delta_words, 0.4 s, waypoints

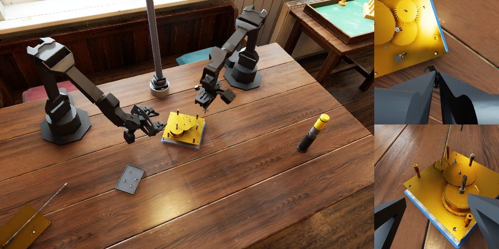R -44 888 718, 66 56 49, 60 0 -80, 60. L 147 871 787, 3 100 -1, 57 -1 82, 3. Camera 1001, 6 78 62, 100 -7 0

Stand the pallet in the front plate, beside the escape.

R right 0 tipaway 0 L left 70 down 10 away 30 tipnear 5 cw 6 tipright 1 close 3
